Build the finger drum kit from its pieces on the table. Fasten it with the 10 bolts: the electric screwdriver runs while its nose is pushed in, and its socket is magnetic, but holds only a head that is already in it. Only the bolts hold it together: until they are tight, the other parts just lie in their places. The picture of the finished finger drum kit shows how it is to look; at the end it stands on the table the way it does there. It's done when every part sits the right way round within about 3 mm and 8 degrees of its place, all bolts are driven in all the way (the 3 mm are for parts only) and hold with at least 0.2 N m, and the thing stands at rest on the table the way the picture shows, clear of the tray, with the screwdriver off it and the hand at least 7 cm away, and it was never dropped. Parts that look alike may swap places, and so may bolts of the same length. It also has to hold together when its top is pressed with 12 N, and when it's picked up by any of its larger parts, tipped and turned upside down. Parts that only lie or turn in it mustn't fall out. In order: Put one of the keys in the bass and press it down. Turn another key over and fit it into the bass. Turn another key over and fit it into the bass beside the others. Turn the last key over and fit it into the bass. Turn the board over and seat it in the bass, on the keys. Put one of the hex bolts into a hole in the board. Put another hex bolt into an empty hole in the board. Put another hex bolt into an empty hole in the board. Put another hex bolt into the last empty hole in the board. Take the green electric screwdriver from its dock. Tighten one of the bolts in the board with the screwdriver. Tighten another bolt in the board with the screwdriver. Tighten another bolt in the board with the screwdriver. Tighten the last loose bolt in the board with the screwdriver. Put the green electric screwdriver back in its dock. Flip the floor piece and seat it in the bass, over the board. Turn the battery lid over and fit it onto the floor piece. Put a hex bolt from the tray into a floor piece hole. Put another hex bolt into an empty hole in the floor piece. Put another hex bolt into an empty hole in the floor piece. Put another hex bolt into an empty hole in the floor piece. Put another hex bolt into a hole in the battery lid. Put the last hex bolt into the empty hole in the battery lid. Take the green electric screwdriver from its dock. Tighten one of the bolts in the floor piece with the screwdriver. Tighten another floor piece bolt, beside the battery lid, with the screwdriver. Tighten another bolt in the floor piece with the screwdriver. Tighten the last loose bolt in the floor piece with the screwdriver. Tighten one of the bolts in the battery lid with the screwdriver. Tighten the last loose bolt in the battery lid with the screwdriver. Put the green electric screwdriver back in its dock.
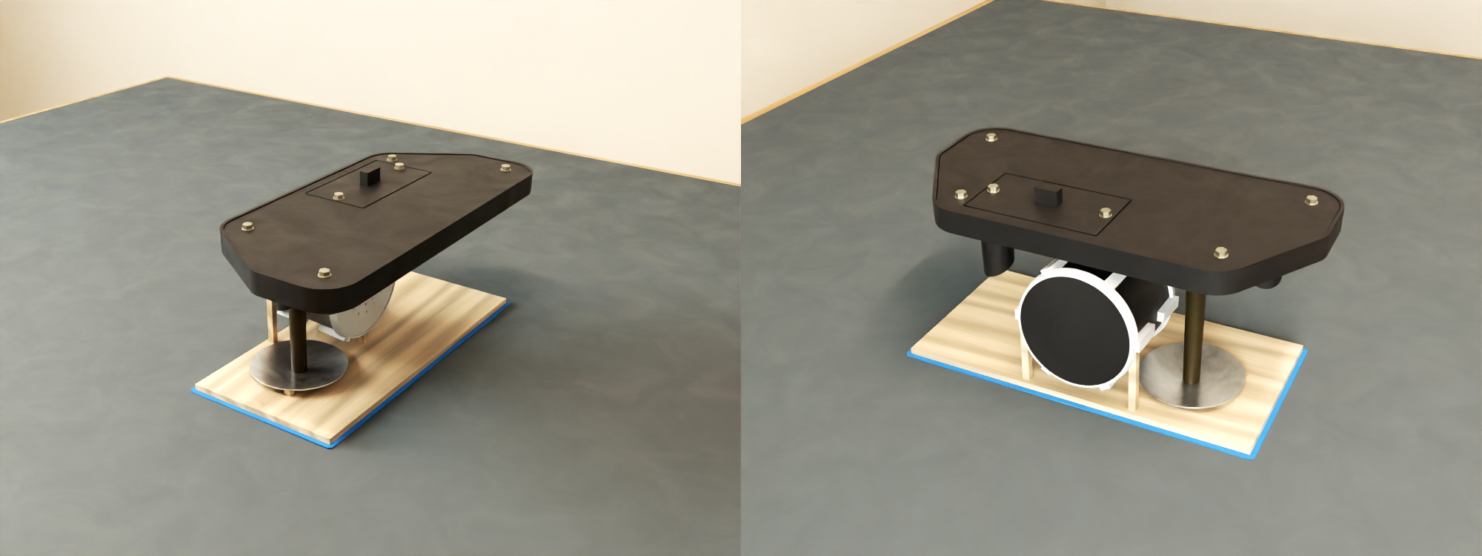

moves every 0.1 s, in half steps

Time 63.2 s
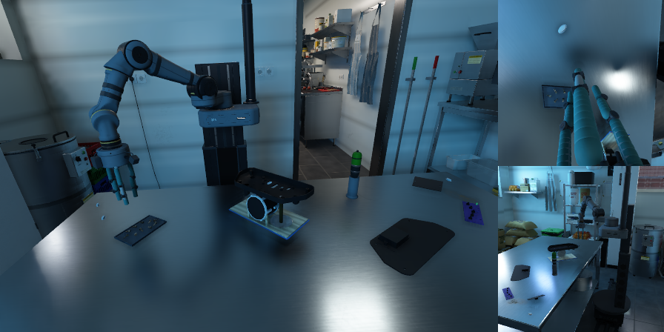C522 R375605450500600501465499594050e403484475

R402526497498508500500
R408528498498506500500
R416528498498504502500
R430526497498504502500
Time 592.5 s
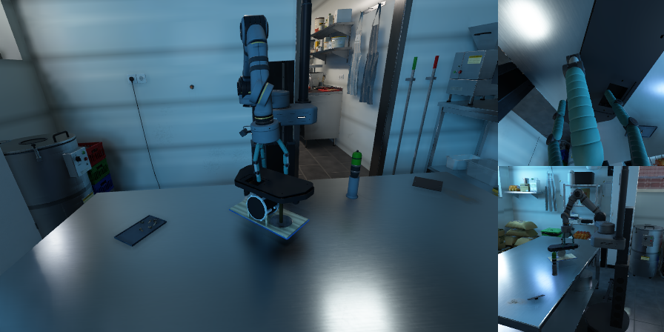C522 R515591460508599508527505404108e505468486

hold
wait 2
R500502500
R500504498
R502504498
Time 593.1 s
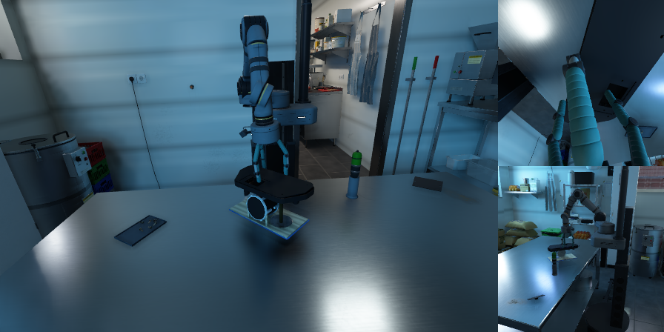C522 R515592460508599508527505404108e505468486

R502504500
R500504500
R500504500
R500504500
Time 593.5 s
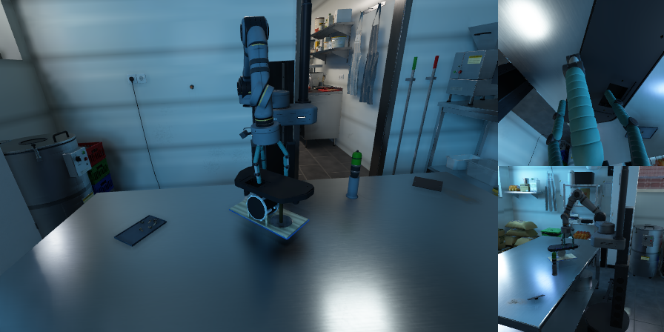C522 R515593460508599507527505404108e506469485

R500506500
R500498500
hold
hold
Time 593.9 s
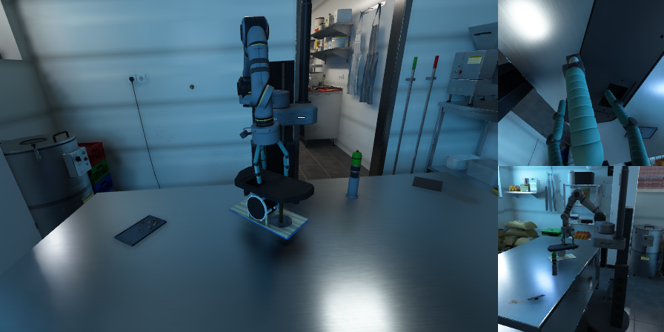C522 R515593460508599508527505404108e506469485

hold
hold
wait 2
R500500502
R501502504
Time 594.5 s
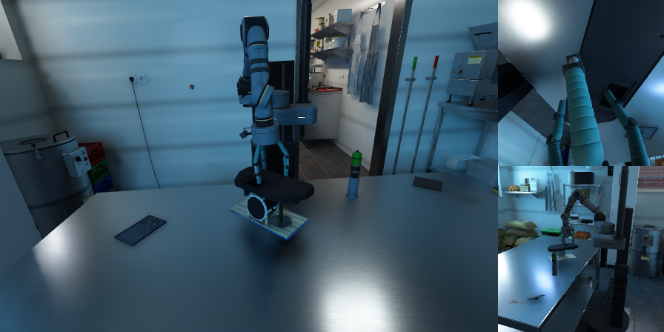C522 R515593460508599507527505404108e506469485

hold
R502502500
hold
R500500498
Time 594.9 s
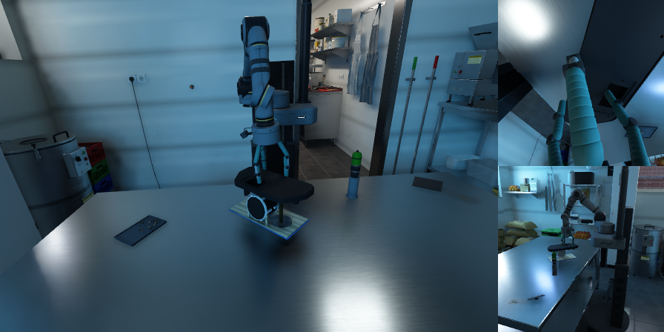C522 R515593460507599507527505404108e506469485

R498500498
R495502497
hold
R498500498500500498500
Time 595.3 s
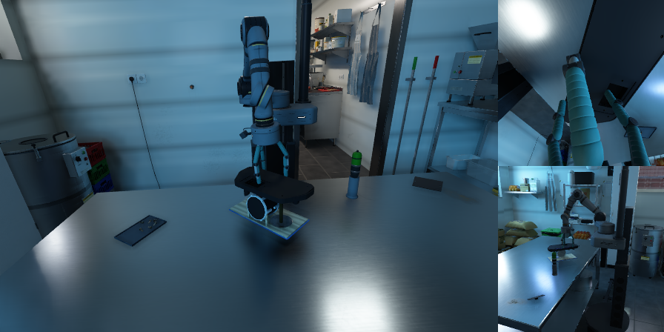C522 R514593460508599507527505404108e506469485

R497500496
R497502496
R497502496498500500500
hold
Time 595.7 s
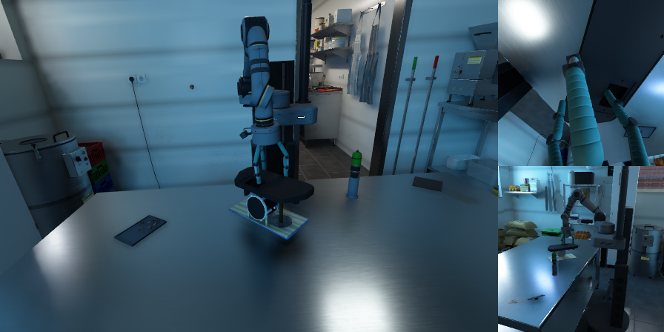C522 R514593460507600507527505404108e506469485

R497502496498500500500
hold
R498500498
hold
hold
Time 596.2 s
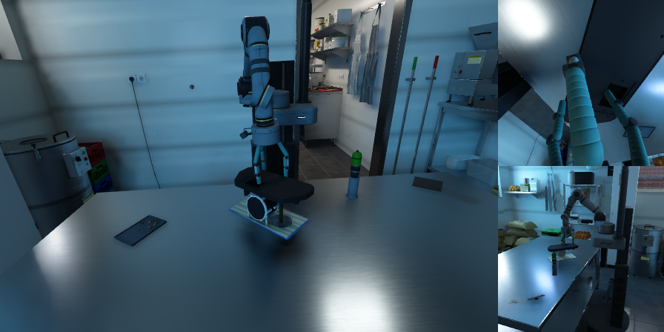C522 R514593460507600506528504404108e506469485

hold
hold
Re504492487
R498502500500502500514
R500504502500502500513
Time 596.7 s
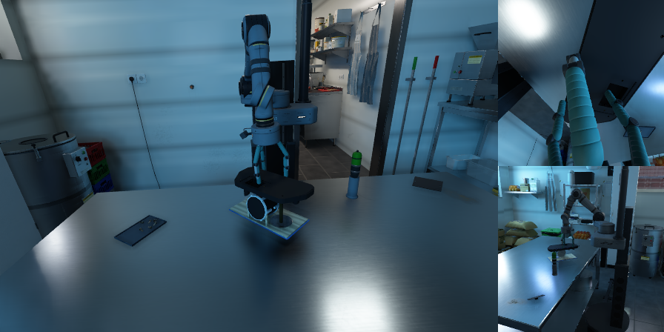C522 R514594460507600507527504404111e507468484

hold
R500500502
R502498500
R502494500
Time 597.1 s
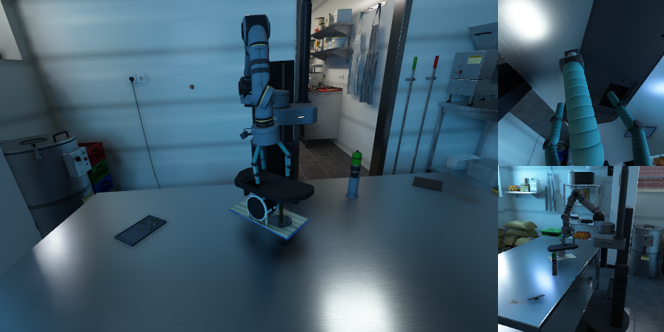C522 R515593460507600506527504404121e507468484

R500492500
R500490500
R498492498500500502491
R495496495498500502500
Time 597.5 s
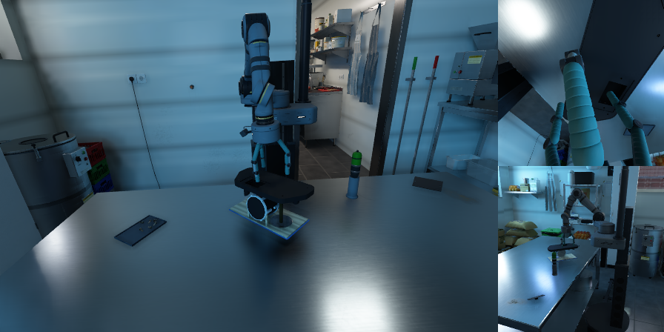C522 R514592460506600506527504404116e507467485

R492500491497500505500
R491500494495500505500
R493500493495500505500
R492498491497500505500
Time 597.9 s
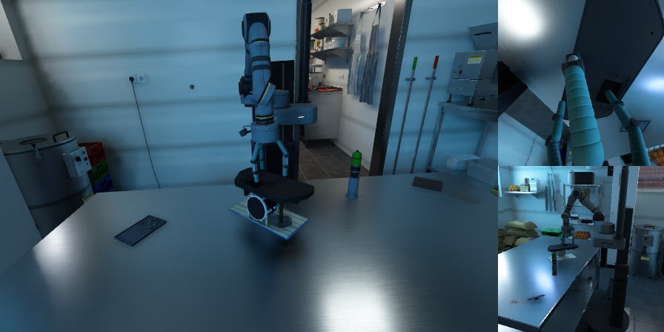C522 R512592458503600503527502404112e507466485

R490498492497500505500
R490498492495500505500
R495498493
hold
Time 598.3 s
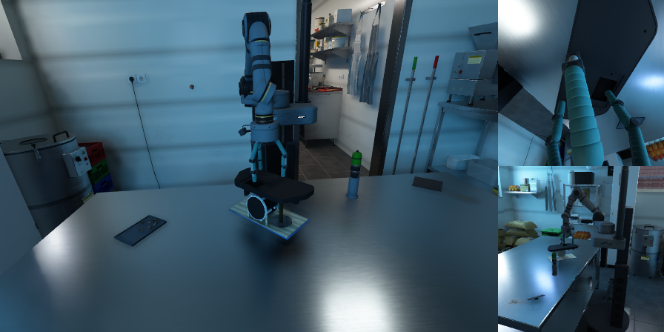C522 R511591456500600500527500404112e508466485

hold
hold
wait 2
R498502500
R498506500
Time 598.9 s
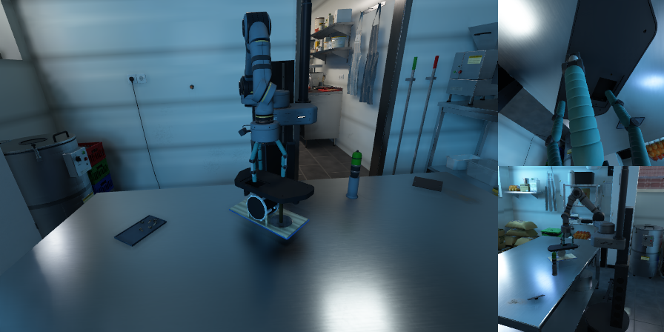C522 R511591456500600500527500404112e508466485

R500508500
R500508500
R500506500
R500506502
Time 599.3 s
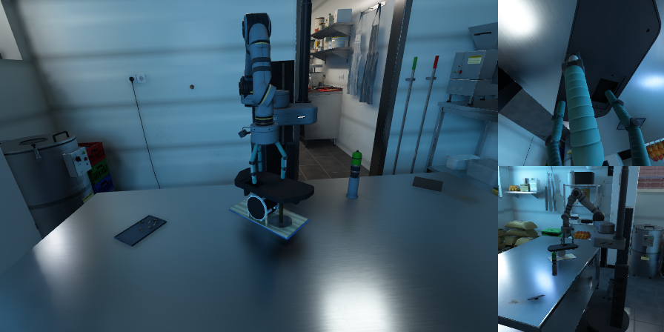C522 R511593456500600500527500404112e508467484

R500508502
R500508500
R500500500
hold
